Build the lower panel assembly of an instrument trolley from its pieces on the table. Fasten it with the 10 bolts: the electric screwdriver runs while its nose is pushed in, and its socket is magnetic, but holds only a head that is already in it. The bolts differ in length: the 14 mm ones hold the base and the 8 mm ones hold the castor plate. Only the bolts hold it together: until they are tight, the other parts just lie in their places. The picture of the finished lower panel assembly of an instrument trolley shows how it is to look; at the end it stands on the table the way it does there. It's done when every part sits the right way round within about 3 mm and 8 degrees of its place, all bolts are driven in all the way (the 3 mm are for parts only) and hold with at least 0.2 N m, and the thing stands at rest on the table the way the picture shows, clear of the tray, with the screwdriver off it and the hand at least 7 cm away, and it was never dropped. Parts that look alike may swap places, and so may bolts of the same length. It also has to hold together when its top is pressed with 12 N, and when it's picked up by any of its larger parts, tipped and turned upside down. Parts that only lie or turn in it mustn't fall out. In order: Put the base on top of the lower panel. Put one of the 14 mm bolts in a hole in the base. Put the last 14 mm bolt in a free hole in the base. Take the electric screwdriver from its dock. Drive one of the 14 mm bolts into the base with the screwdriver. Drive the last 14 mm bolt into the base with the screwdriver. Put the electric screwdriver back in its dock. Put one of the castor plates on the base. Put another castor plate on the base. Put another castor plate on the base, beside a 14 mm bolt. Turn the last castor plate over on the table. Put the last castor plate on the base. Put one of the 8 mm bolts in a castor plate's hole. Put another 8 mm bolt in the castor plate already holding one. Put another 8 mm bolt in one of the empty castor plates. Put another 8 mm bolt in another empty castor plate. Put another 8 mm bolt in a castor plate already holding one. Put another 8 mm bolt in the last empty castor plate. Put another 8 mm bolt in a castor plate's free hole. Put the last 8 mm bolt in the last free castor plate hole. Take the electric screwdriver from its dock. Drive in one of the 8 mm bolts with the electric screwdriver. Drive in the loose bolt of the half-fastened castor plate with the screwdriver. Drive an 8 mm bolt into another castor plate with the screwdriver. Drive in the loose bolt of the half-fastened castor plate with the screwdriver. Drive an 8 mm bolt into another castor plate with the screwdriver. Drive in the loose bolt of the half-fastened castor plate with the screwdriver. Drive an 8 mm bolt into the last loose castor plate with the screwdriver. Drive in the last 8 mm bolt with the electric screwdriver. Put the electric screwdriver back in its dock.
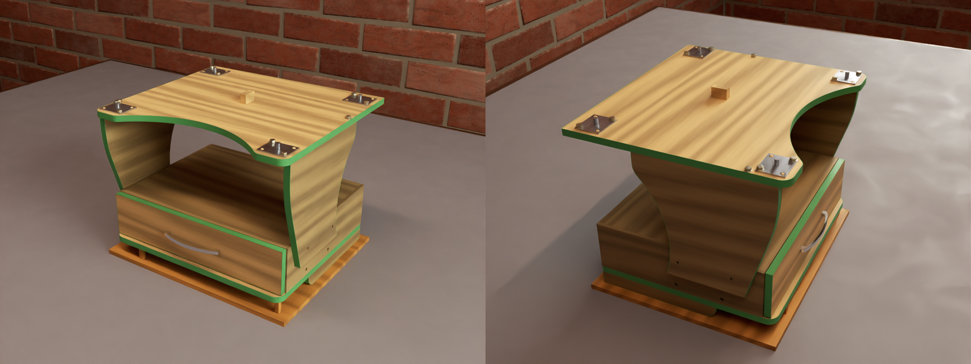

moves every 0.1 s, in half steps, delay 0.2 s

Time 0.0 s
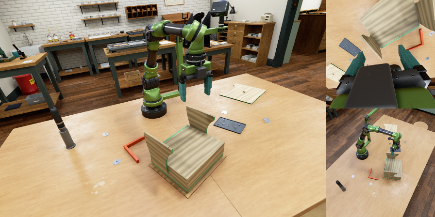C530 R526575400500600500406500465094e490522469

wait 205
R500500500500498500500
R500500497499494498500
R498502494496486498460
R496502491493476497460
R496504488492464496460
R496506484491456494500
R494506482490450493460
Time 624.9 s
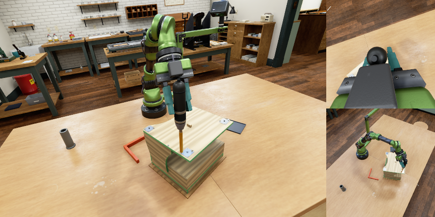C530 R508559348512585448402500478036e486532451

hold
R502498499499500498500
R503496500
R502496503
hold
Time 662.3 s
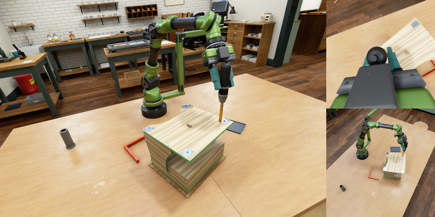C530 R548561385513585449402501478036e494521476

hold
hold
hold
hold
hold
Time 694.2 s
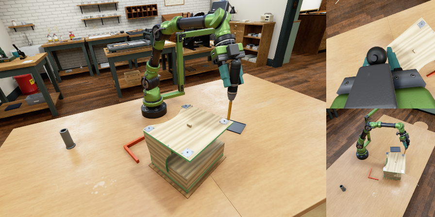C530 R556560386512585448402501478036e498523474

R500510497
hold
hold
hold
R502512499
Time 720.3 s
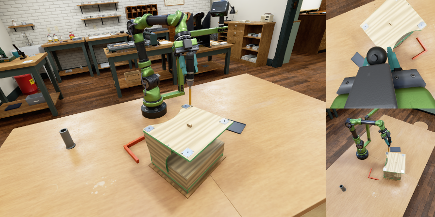C530 R524559420513584448403501478036e463516506

R496498501
hold
R500500500
R500502500
R500504500
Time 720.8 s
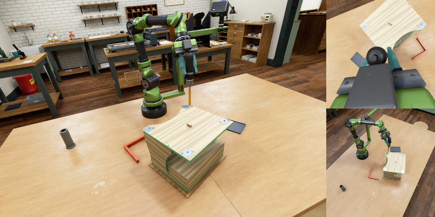C530 R524559420513584448403501478036e463516506

hold
R500506500
R500508500
R500508500
R500508500
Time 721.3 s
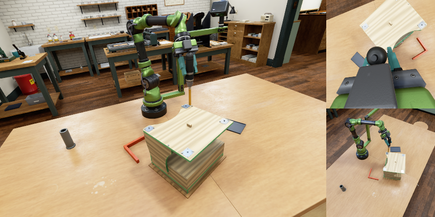C530 R524559420513584448403501478036e463516506

R500510500
hold
hold
hold
hold
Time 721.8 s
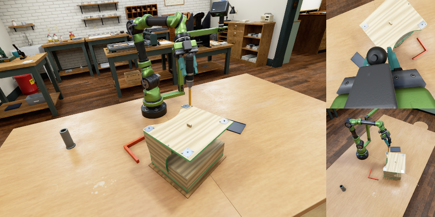C530 R524560420513584448403501478036e463517507

hold
hold
hold
hold
R499508498
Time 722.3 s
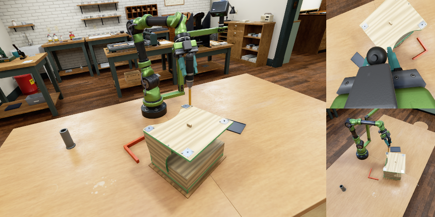C530 R524560420513584448403501478036e463517507

hold
R499510498
hold
R500510500
R500510500
R500512500
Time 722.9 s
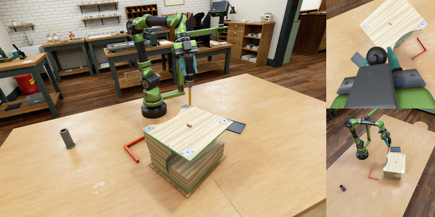C530 R524560420514584448403502478036e462517507

hold
hold
R499510498
hold
hold
R499512498
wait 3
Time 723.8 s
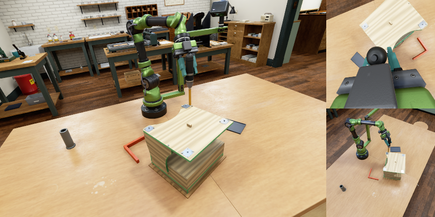C530 R524560420514584448403502477036e462517507

hold
hold
hold
R500510500
hold
R499512498
R499512498
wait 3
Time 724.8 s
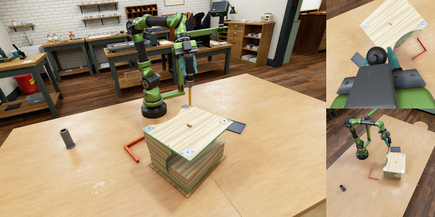C530 R524560420514584448403502477036e462517507

hold
hold
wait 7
Re529500523
hold
R499514498
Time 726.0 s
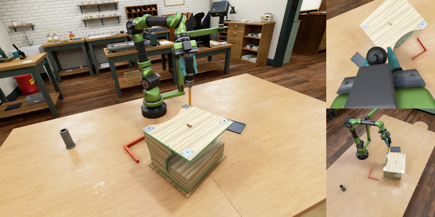C530 R524560421514584447403502477036e464517509

hold
hold
hold
hold
hold
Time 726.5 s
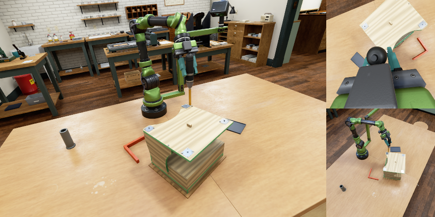C530 R524560421514584447403502477036e466517510

hold
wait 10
R499510498
R499508498
R500500500
R500492500
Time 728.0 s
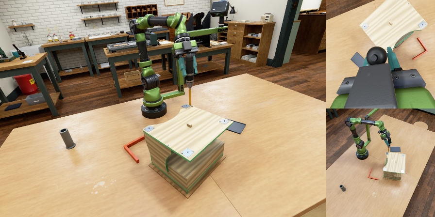C530 R524560420514584447403502477036e466517510

R505488504
R512482506501502502500
R514482510501500502500
R513488511501500502500
R507494507
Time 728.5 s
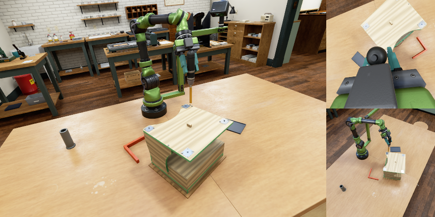C530 R526557422512585448402501478036e467516509

hold
hold
hold
hold
hold
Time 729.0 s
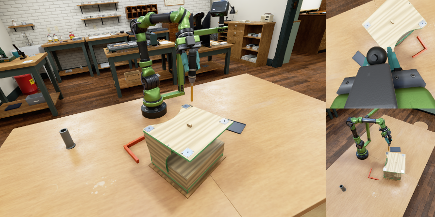C530 R527556423512585449402500478036e467516508

hold
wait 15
R497500500
R496500498
R495500496
R493502493499500498500
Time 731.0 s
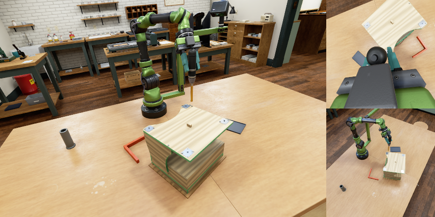C530 R527557422512585449402500478036e467516509

R491502491
R493500493
R494504495499500498500
R495506496
R496506498
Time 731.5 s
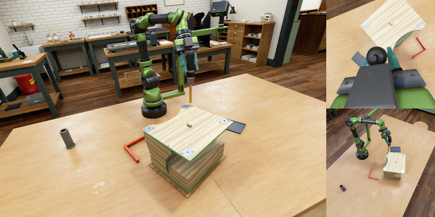C530 R525558421513585448402501478036e467516509

R498506501
R498504501
R498502501
hold
R498500501
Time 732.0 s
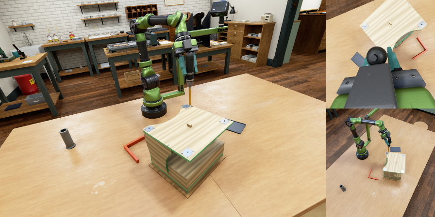C530 R524559420513584448402502478036e466516510

hold
hold
R497502500
R498504501
R500506500
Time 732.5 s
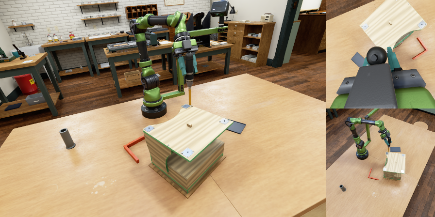C530 R524559421514584448402502478036e466517510

R500508500
hold
R498508501
R497510500
R499510498
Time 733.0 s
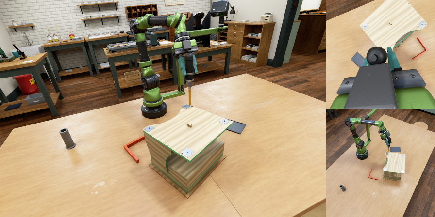C530 R524560421514584448402502478036e466517510

hold
R500508500
hold
hold
hold
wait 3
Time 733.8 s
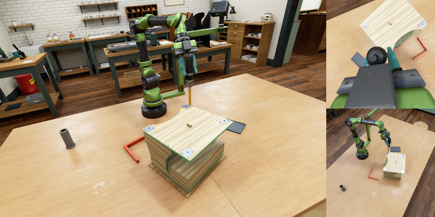C530 R524560421514584447402502478036e466517510

hold
R500510500
hold
hold
R499510498
hold
hold
R500512500
hold
hold
R499510498
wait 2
R500512500
hold
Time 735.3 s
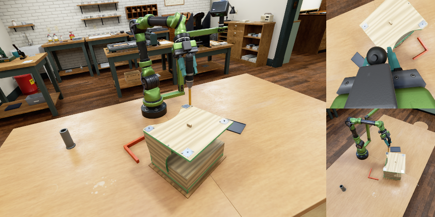C530 R524560421514584447402502478036e466517510

hold
R499510498
hold
hold
R500512500
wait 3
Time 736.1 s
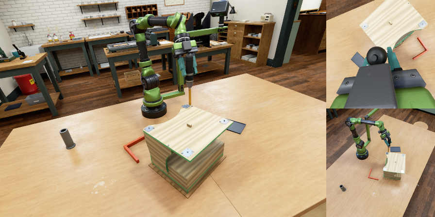C530 R524560421514584447402502478036e466517510

hold
R499510498
hold
R499512498
hold
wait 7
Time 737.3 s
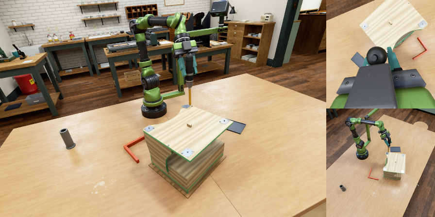C530 R524560421514584448403502478036e466517510

Re517500510
hold
hold
R500510500
hold
hold
